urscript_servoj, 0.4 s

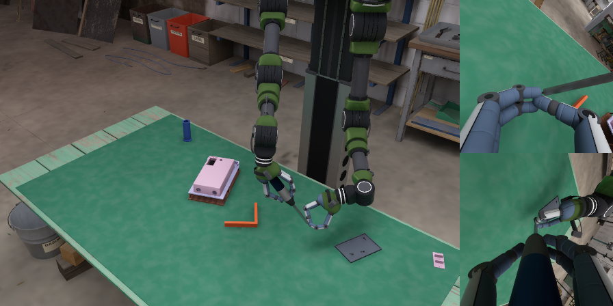R joints -37 52 35 -2 -73 -94, 594 262 234, -26 56 -78, -62 52 59, 26, tips 0 -24 144, 12 19 146, -12 19 146. L joints 38 2 73 80 -83 36, 554 344 109, 75 -21 -63, 13 -88 46, 0, tips 0 3 128, 12 -2 130, -12 -3 130. Torso joints 735. Base. Camera 1633 965 1231, -61 -57 -55, -68 73 -1
servoj([-0.6404, 0.8996, 0.6026, -0.0421, -1.2816, -1.6327]) # right
rq_move(203) # right
set_thumb([0.000, -0.024, 0.144]) # right
set_index([0.012, 0.019, 0.146]) # right
set_middle([-0.012, 0.019, 0.146]) # right
servoj([0.6676, 0.0418, 1.2666, 1.4047, -1.4542, 0.6213]) # left
rq_move(255) # left
set_thumb([0.000, 0.003, 0.128]) # left
set_index([0.012, -0.002, 0.130]) # left
set_middle([-0.012, -0.003, 0.130]) # left
set_torso([0.735])
set_base([0.000, 0.000, 0.0000])

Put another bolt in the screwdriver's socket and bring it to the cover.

servoj([-0.6400, 0.8968, 0.6127, -0.0449, -1.2879, -1.6322]) # right
rq_move(232) # right
set_thumb([0.000, -0.002, 0.136]) # right
set_index([0.012, 0.001, 0.140]) # right
set_middle([-0.012, 0.005, 0.141]) # right
servoj([0.6674, 0.0444, 1.2592, 1.4059, -1.4534, 0.6165]) # left
rq_move(248) # left
set_thumb([0.000, 0.012, 0.129]) # left
set_index([0.012, -0.011, 0.130]) # left
set_middle([-0.012, -0.011, 0.130]) # left
